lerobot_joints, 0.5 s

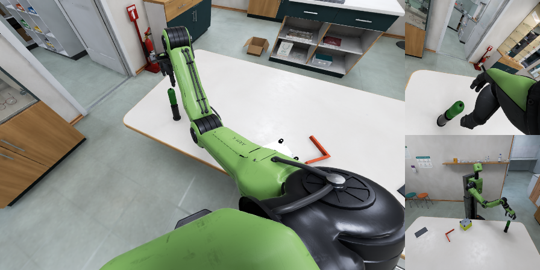R joints 54 -5 79 -93 -4, 699 -106 1039, 4 1 -100, 99 12 4, 70, tips 15 4 124, 24 89 125, 6 89 125, -10 41 66. Torso joints 691. Base. Head -22 56. Camera 115 -27 1435, 52 -21 -83, -38 -93 0
{"j1.pos": 53.8, "j2.pos": -4.7, "j3.pos": 78.8, "j4.pos": -93.3, "j5.pos": -4.2, "grip.pos": 73, "thumb_x.pos": 15.4, "thumb_y.pos": 4.0, "thumb_z.pos": 124.3, "index_x.pos": 23.9, "index_y.pos": 88.8, "index_z.pos": 125.4, "middle_x.pos": 6.0, "middle_y.pos": 88.8, "middle_z.pos": 124.8, "ring_x.pos": -9.7, "ring_y.pos": 40.7, "ring_z.pos": 66.0, "t1.pos": 691.5, "forward.pos": 0.0, "left.pos": 0.0, "turn_left.pos": 0.0, "pan.pos": -22.1, "tilt.pos": 56.0}

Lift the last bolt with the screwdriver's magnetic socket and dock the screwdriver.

{"j1.pos": 53.5, "j2.pos": -4.9, "j3.pos": 76.0, "j4.pos": -91.2, "j5.pos": -4.4, "grip.pos": 73, "thumb_x.pos": 15.4, "thumb_y.pos": 3.9, "thumb_z.pos": 124.3, "index_x.pos": 23.2, "index_y.pos": 89.3, "index_z.pos": 125.0, "middle_x.pos": 5.9, "middle_y.pos": 88.9, "middle_z.pos": 124.8, "ring_x.pos": -9.7, "ring_y.pos": 40.7, "ring_z.pos": 66.1, "t1.pos": 691.4, "forward.pos": 0.0, "left.pos": 0.0, "turn_left.pos": 0.0, "pan.pos": -22.0, "tilt.pos": 55.8}
